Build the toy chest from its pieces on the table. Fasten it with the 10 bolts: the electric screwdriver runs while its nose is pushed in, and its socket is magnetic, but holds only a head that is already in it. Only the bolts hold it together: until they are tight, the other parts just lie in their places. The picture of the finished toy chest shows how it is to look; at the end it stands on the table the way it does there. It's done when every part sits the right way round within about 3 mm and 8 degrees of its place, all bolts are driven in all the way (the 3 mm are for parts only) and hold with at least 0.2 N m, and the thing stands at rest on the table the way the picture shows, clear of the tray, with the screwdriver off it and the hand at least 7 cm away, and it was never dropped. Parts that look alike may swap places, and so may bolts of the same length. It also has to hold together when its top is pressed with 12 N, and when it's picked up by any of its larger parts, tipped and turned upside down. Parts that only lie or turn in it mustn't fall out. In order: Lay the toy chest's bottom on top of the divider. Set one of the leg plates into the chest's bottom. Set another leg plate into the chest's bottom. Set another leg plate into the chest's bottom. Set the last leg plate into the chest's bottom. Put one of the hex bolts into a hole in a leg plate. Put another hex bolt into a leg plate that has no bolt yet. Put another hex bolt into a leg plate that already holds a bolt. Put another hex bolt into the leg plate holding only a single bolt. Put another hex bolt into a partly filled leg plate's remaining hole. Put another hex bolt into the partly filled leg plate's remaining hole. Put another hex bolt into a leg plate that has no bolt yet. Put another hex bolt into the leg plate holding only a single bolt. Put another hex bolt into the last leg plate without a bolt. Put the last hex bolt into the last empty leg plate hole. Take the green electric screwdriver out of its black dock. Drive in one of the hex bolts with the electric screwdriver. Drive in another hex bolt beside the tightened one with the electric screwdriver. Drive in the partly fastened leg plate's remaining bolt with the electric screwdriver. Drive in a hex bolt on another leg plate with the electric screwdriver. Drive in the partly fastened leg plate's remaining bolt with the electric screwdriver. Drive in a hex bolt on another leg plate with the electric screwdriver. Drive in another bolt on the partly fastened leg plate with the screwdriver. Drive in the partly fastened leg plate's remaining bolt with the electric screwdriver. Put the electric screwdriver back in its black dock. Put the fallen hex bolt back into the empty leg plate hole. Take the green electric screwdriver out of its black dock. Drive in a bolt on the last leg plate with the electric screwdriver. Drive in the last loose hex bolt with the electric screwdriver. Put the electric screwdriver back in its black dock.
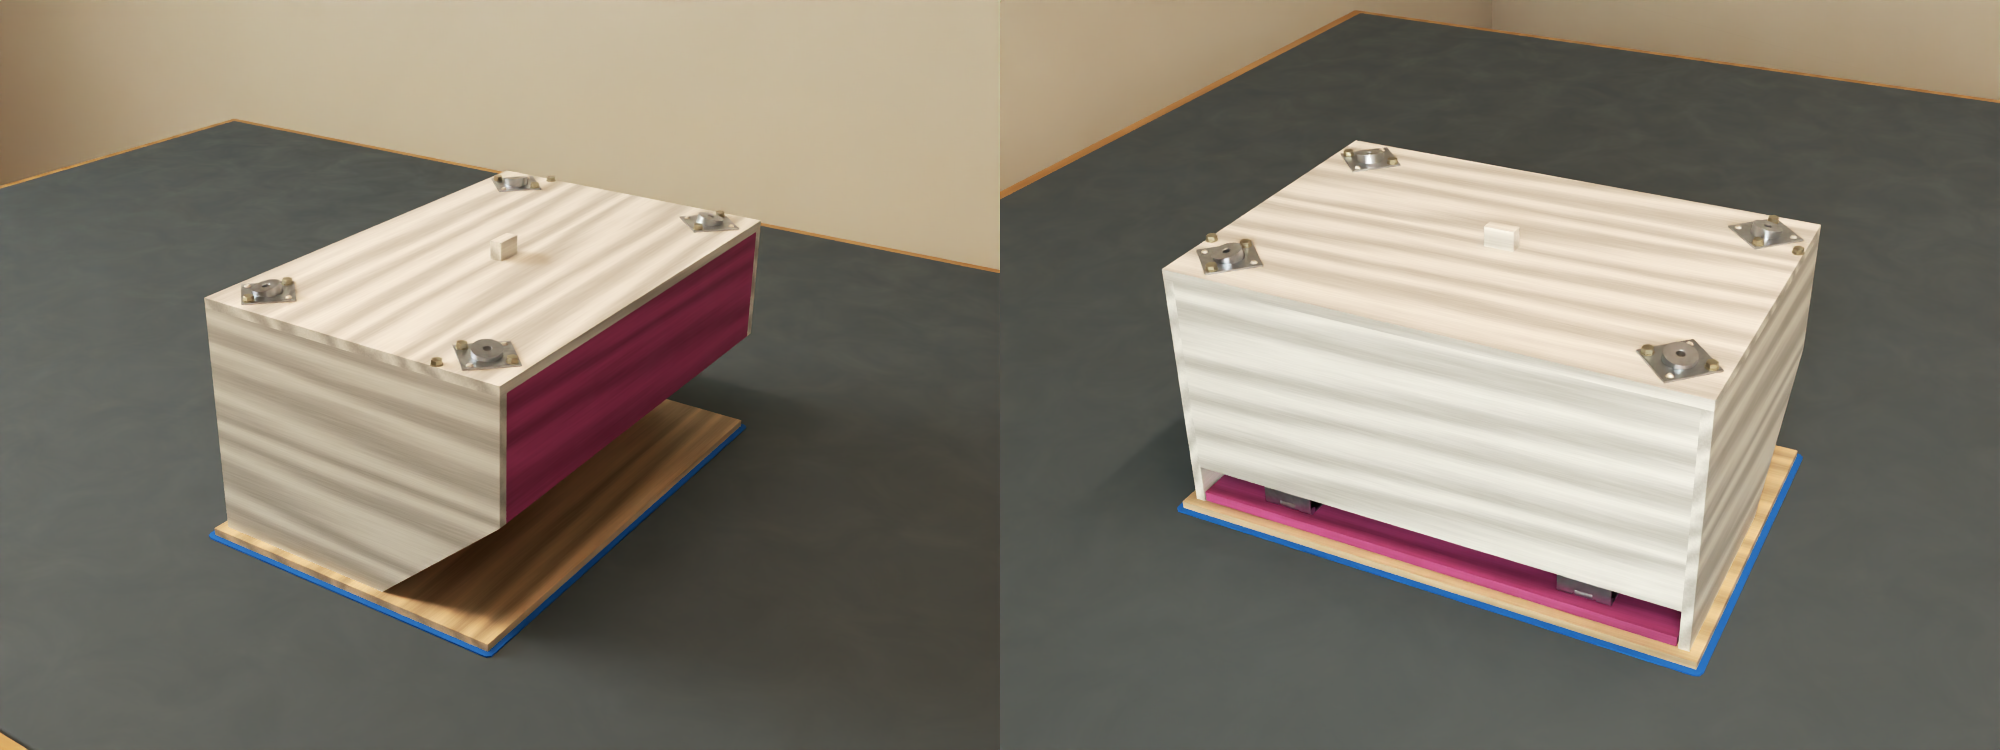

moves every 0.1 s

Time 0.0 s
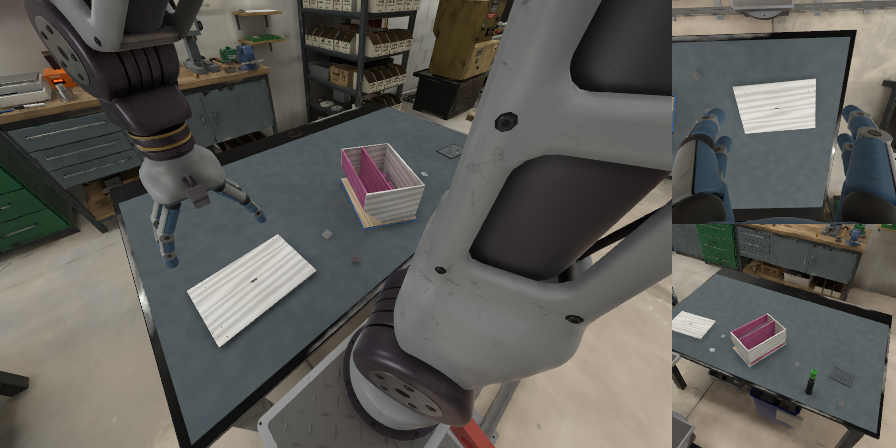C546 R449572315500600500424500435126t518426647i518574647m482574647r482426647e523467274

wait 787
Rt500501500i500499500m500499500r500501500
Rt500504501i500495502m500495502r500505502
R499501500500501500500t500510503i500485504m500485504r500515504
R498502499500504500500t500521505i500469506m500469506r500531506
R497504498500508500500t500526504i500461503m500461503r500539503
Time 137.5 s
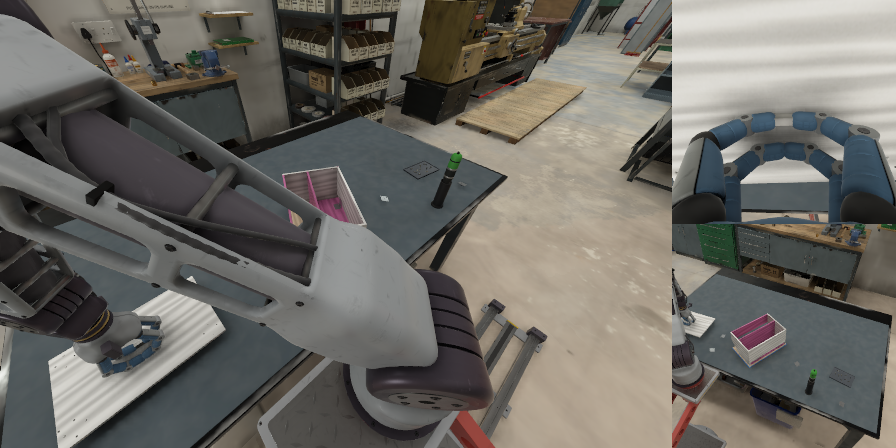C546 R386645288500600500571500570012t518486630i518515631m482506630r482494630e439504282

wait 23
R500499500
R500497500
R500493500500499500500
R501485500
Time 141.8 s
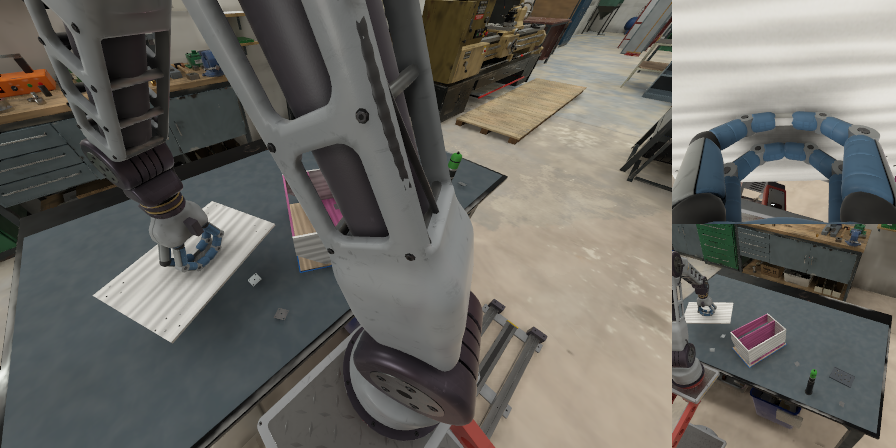C546 R423604326500600500538500592012t518486631i518515631m482506630r482494630e482476293

R533491535500490500500
R533491535500491500500
R534493534500491499500
R534495535501491499500
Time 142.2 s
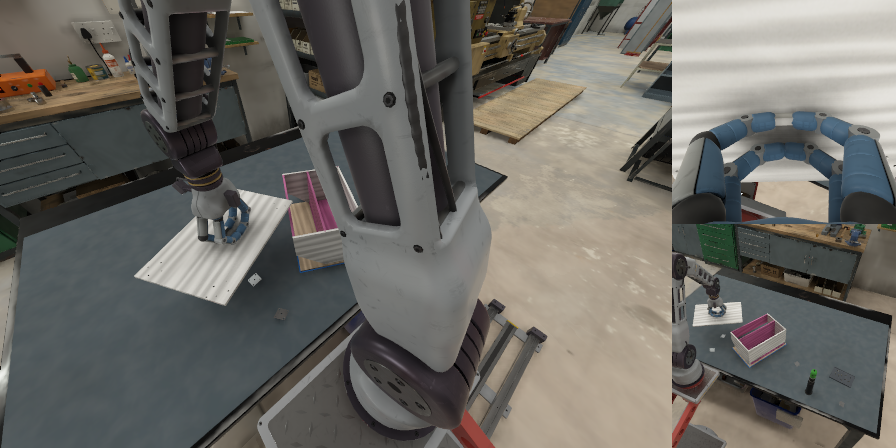C546 R436601340500600500525500597012t518486631i518515631m482506630r482494630e490474297

R534497535501490500500
R534498535501490500500
R534499535500490499500
R533500535500491499500
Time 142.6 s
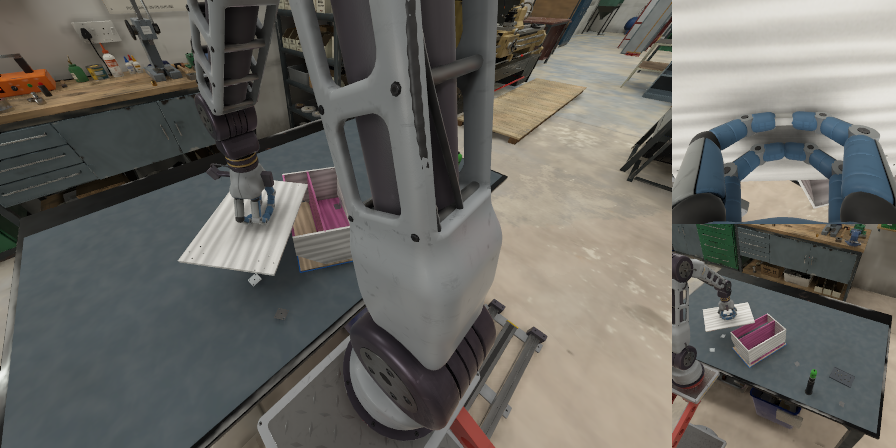C546 R450600354500600500512500599012t518486631i518515631m482506630r482494630e495473302

R532501535501491499500
R532501535501491500500
R532500536501490500500
R533500537500490500500
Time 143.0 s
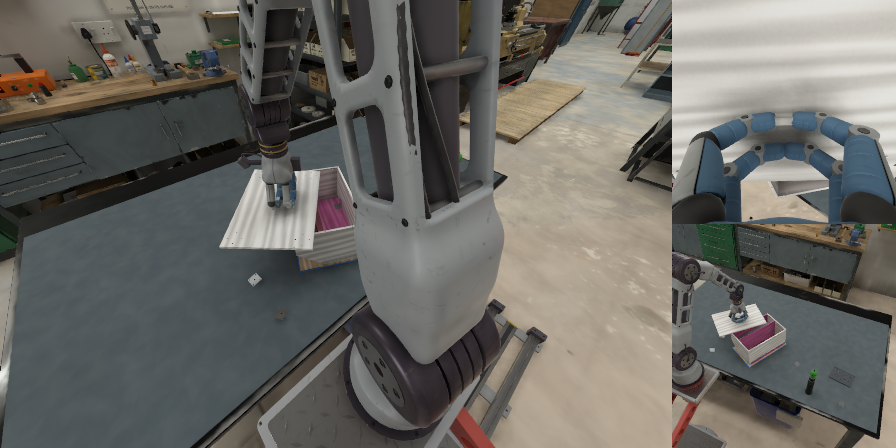C546 R463601369500600501499499600012t518486631i518515631m482506630r482494630e499475308

R533500537501490499500
R533501537501490499500
R532502534501490499500
R530503531500491500500
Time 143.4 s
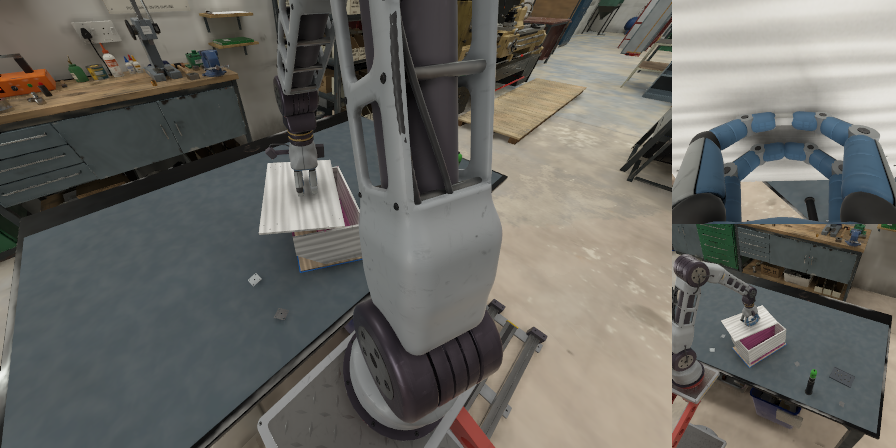C546 R476602383501600501485499599012t518486631i518515631m482506630r482494630e503477316

R526502527500492500500
R520502521500494500500
R514502514501496500500
R508501508501498500500
